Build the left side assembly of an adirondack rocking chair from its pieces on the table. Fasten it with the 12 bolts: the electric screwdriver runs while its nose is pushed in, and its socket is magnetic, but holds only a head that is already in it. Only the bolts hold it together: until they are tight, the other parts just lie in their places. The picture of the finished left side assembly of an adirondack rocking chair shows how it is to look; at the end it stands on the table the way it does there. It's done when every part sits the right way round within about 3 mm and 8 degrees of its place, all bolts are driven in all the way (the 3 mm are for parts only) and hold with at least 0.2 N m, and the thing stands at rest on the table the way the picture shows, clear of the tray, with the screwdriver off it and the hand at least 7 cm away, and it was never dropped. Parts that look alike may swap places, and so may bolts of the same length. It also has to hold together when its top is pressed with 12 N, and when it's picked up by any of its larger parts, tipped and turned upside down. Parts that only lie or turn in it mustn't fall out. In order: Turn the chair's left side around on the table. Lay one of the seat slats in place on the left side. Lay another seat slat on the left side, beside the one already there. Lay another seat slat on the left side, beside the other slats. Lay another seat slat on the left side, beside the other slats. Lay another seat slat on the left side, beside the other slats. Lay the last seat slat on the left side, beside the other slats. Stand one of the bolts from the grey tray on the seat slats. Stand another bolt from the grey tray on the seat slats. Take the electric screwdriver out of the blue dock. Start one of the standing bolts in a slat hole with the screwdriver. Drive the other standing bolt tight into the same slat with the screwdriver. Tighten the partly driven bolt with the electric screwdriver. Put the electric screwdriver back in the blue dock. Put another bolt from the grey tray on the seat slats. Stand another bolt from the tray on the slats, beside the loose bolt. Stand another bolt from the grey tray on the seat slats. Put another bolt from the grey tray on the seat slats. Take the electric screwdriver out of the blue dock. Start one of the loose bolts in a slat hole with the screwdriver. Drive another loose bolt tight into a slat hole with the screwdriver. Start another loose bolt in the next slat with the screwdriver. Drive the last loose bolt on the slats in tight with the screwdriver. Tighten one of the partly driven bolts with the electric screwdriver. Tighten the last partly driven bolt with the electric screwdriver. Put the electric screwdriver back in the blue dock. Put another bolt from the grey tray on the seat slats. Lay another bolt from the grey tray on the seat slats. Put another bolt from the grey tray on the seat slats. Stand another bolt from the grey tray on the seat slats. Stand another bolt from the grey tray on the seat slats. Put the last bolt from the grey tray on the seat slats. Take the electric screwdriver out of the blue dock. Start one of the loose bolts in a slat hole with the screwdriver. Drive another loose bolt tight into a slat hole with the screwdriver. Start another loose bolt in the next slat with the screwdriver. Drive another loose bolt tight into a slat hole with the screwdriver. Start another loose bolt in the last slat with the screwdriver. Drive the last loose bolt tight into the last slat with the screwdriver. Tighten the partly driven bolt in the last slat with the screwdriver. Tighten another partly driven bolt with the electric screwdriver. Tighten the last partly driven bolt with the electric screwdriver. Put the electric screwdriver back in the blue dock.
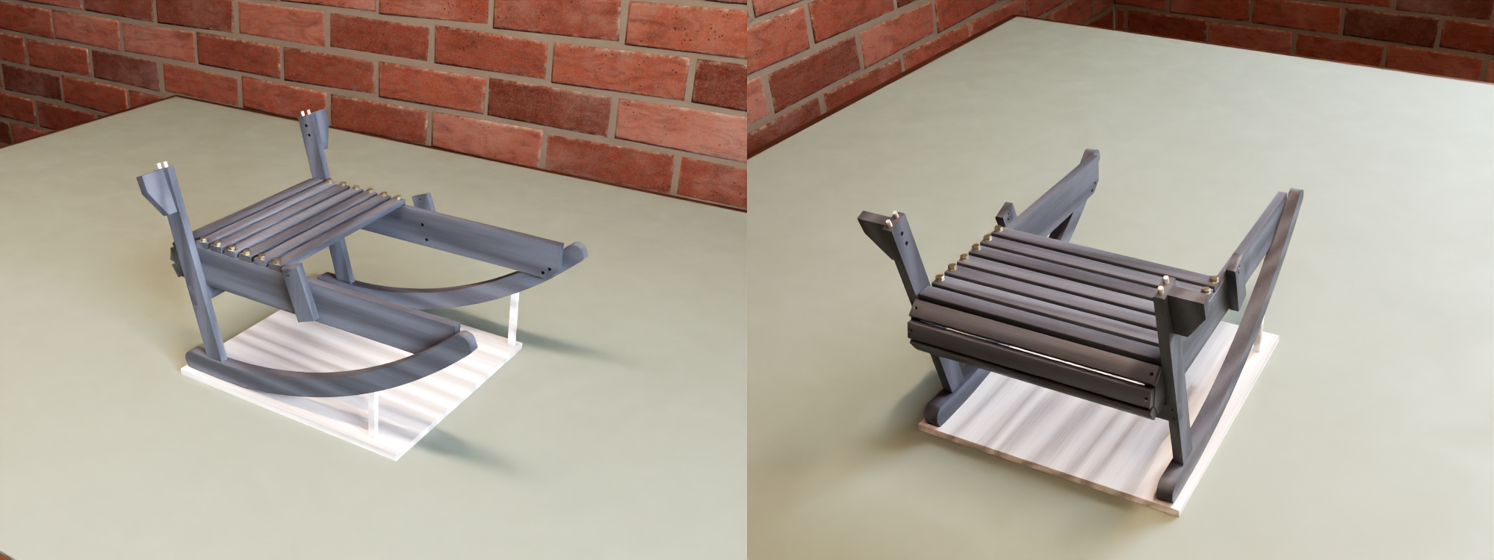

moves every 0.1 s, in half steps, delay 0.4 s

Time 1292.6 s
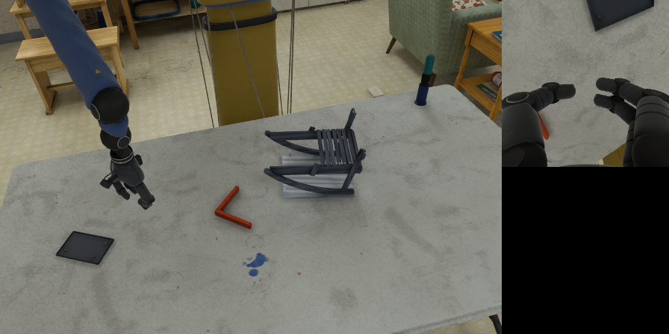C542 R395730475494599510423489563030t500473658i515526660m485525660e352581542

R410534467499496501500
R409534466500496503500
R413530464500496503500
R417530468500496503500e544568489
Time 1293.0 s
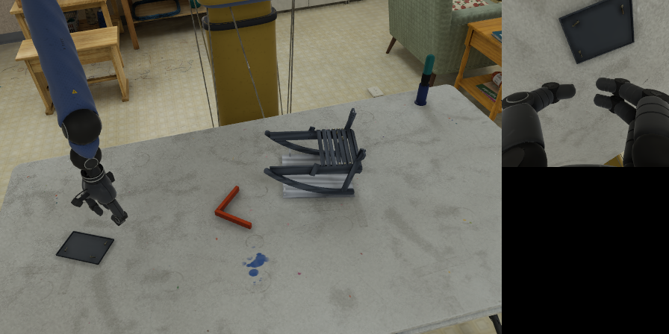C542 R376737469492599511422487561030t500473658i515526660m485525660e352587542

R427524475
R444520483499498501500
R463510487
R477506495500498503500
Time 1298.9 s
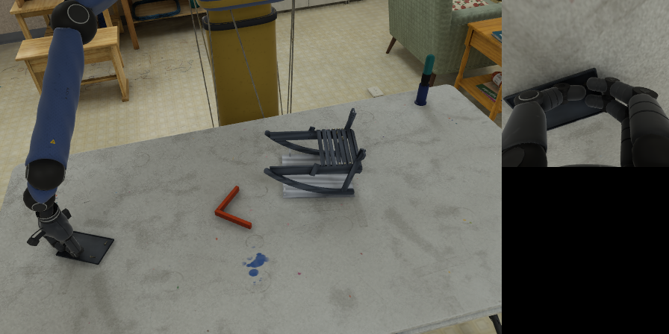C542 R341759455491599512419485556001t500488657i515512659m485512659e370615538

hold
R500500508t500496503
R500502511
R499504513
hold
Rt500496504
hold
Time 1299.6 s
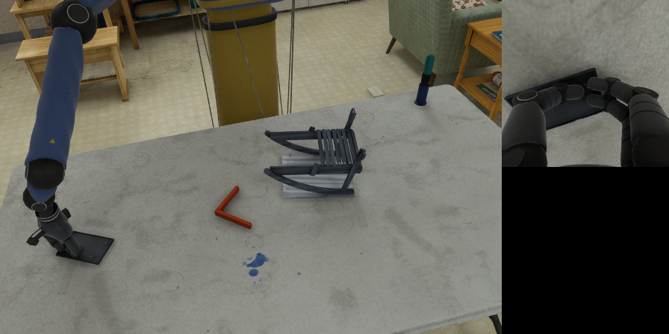C542 R341758455491599512419485556004t500486658i515513660m485513660e370615538

Ri500501501
hold
Rt500503502i500496500m500496500
Rt500504501i500495500
Rm500495500
R499496510t500503501i500497500m500496500
Rt500499501i500499500m500499500
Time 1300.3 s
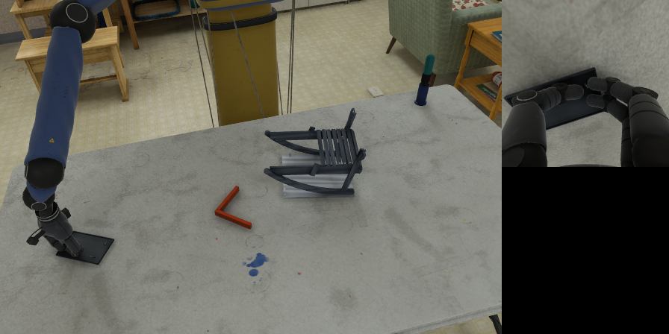C542 R341758455491599512419486556005t500486658i515512660m485513660e370614538

R500502508t500502499i500497499m500498499
Rt500502498i500496498m500497498
Rt500501500i500498499m500498499
Ri500499500
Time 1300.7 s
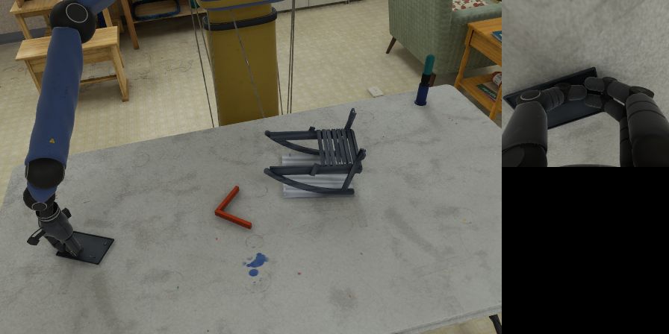C542 R341758455491599512419485556000t500491658i515508660m485508660e369614538

Rt500501500i500499500
hold
Rt500502500i500498500m500498500
Rt500500501i500499500m500499500
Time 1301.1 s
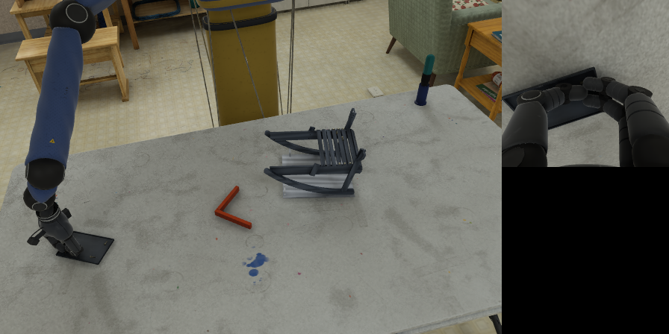C542 R341759455491599512419485556000t500492656i515505659m485506659e370615538

hold
hold
hold
R500498508
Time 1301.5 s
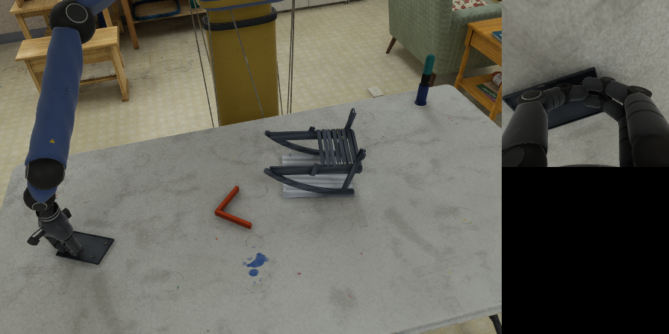C542 R341759455491599512419485556000t500492656i515505658m485506659e369615538

R500494508
R502490510t500501500
R502486510
R500484508i500499500m500498499
R502484507t500502499
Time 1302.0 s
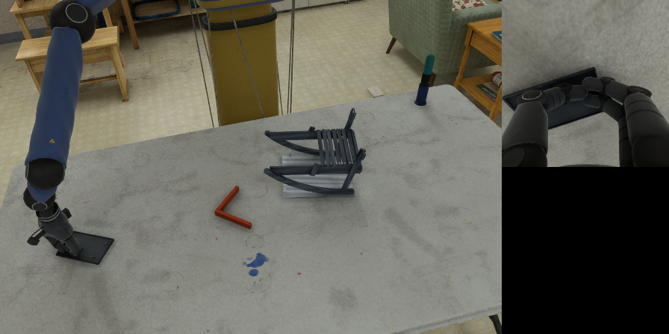C542 R341759455491599512419485556000t500492657i515505659m485506659e369614538

R502486507i500498499
Rt500503499m500497499
hold
hold
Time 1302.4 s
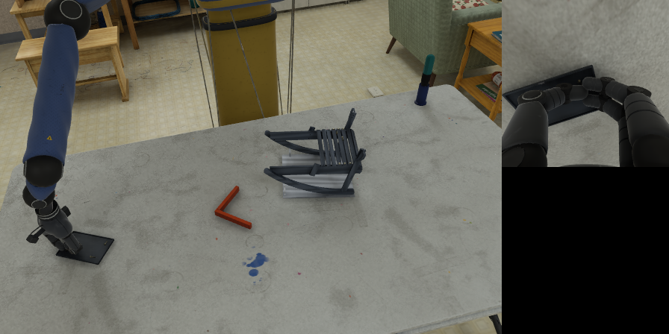C542 R341757456490599512419485556000t500493657i515504659m485506659e367612539

Rt500501499m500498499
Ri500499500
hold
Rt500502499
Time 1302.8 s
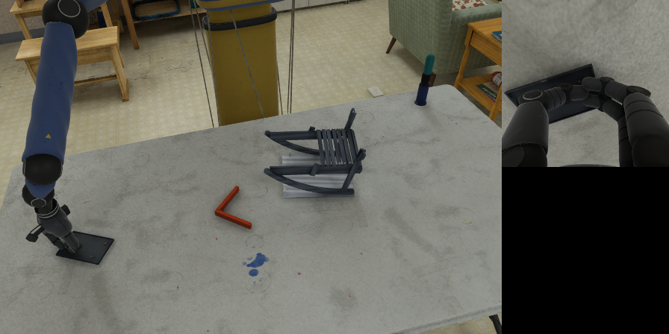C542 R341756456490599512419485556000t500494657i515504658m485506659e366611539

R503496506
hold
R509494508t500503498i500499499m500496498
R517488511
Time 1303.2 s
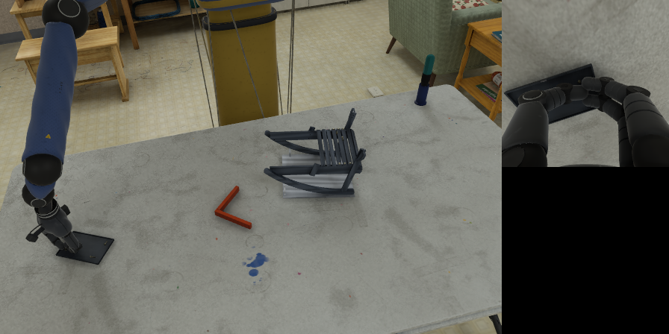C542 R341756456490599512419485556000t500493657i515503659m485506659e366611539

R534480516499502501500
R550474520
R567468525499502499500
R580462532500504497500
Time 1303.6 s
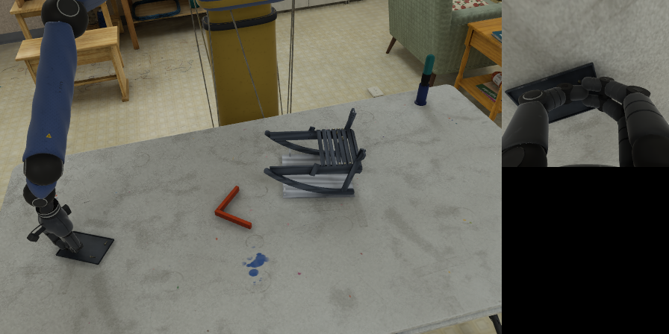C542 R342756457490599512419485556000t500493657i515503658m485505659e365610539

R591458534500504497500
R597456534500504497500
R596456536500506497500
R596458536
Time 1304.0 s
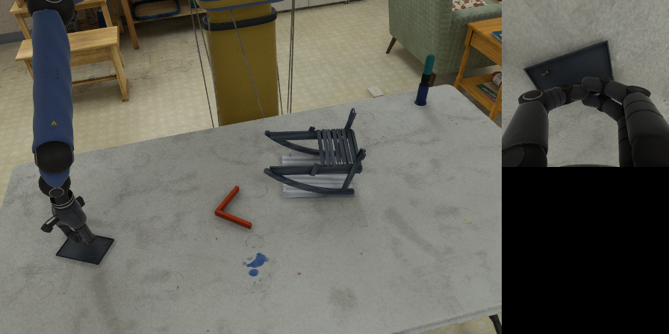C542 R352752460490599511420485558000t500493657i515503658m485505659e358603541

R594460537499504499500
R594458537499504499500
R593458536500504497500
R593458536500504497500
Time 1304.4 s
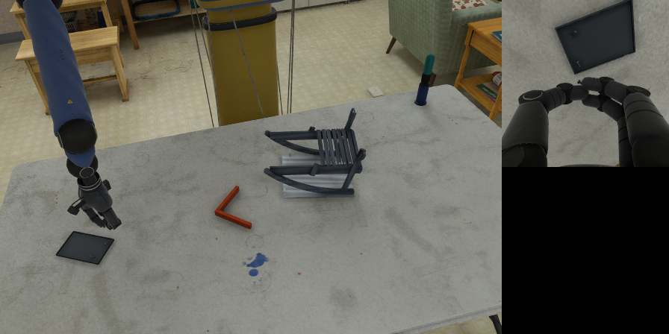C542 R372743466492599510421487561000t500493657i515503658m485505659e352595543

R594460537501504499500e521488487
R594464534500504497500
R597466534500504497500
R599470538499504499500
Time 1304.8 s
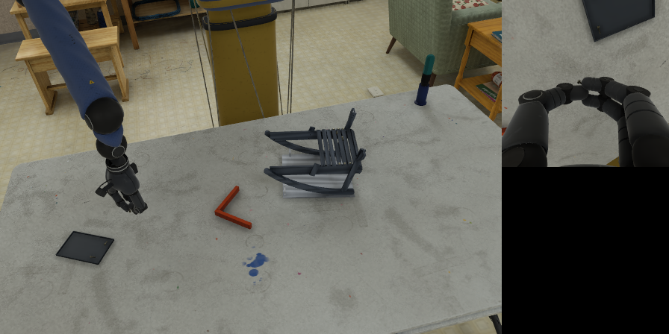C542 R395734474493599508423489563000t500494657i515503658m485505659e350591543

R602478538499504499500
R599484538501504499500e545504476
R597490537500506500500
R601494533499504499500
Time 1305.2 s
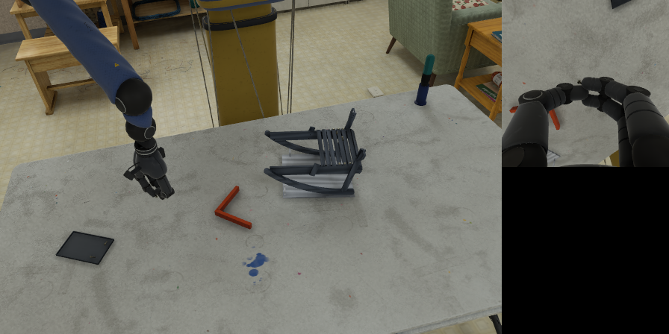C542 R416726481495600507425491566000t500494657i515503658m485505659e353588541

R603496534499504499500
R604496538499504499500
R603496537499504499500e562512478
R603496537499504499500
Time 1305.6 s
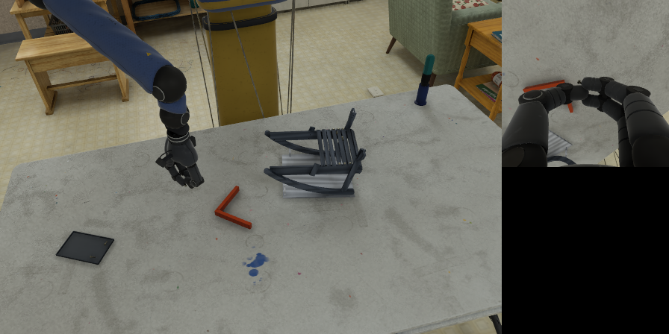C542 R435724487495600507427492568000t500494657i515503658m485505659e362588536

R601494535499504499500
R599498538499504499500
R599496538497504497500
R600496542497504497500e573512484
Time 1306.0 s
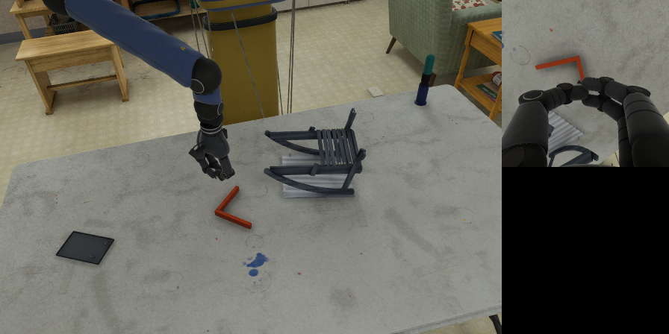C542 R461724495496600505430494571000t500494657i515503658m485505659e374591531

R602496541499504499500
R604496538499504499500
R604498538499504499500
R603498537496504499500
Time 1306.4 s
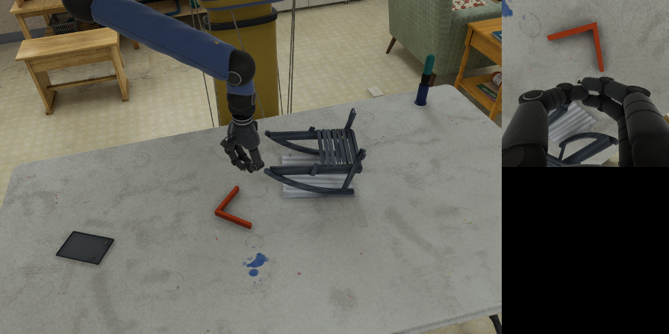C542 R483724502498600504432495573000t500494657i515503658m485505659e389594527

R602500538496504499500
R603500540
R604498538499504499500e600496499
R607496538e610474500
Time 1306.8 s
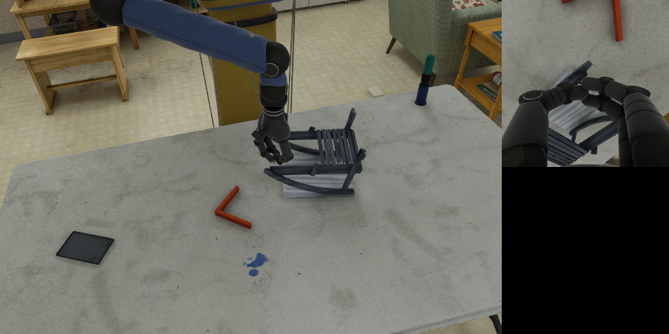C542 R505723510498600503434497575000t500494657i515503658m485505659e406597524

R604494535496504499500
R601494533496504499500
R597496531499504499500
R597498534499504499500e592510519
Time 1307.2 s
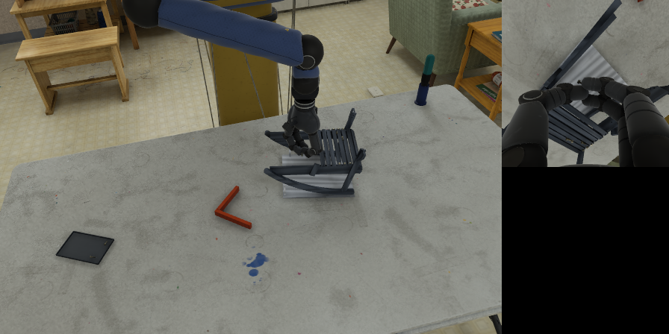C542 R525724516499600502436498577000t500494657i515503658m485505659e427599523

R584500533497504497500
R569500529
R549498521499502499500
R530498515
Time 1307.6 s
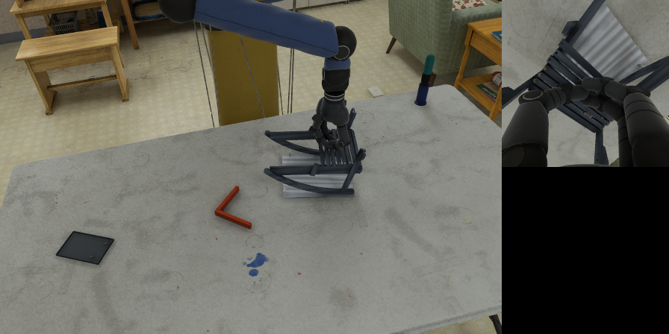C542 R550723523499600500439499579000t500494657i515503658m485505659e448598525

R514498508
hold
hold
hold
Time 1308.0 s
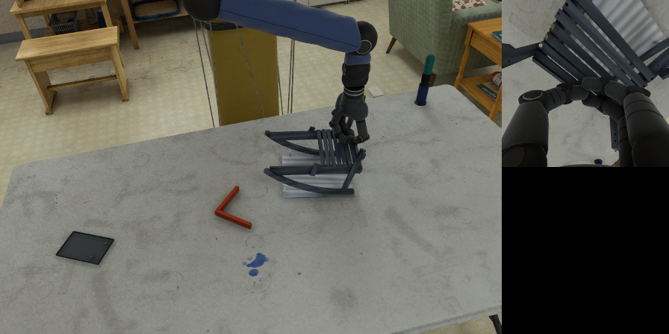C542 R564724528500600499440501580000t500494657i515503658m485505659e463599528

hold
hold
hold
hold
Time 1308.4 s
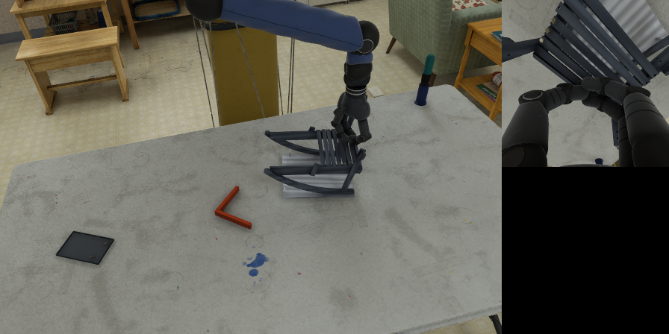C542 R565724529500600499440501580000t500494657i515503658m485505659e464599528

R501498501499500501500
hold
hold
hold
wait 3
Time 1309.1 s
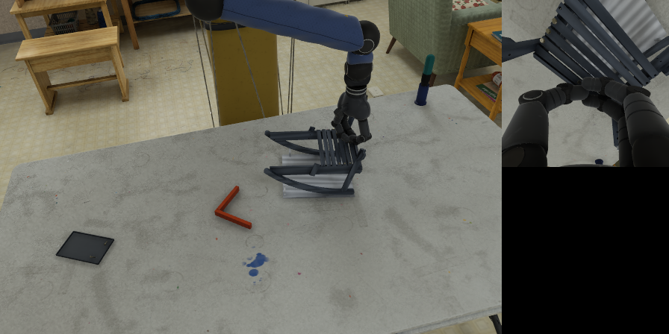C542 R565724529500600499440501580000t500494657i515503658m485505659e465599529

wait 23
R500500503
R500502503
R503506503
R503508503
R502508504
R500506503
hold
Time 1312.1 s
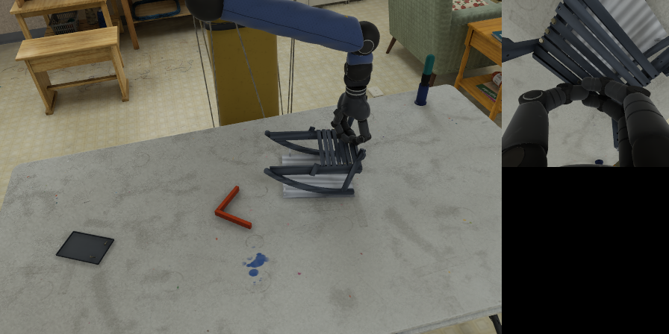C542 R565724529500600499440501580000t500494657i515503658m485505659e464600529

R501500501
hold
R502498504
hold
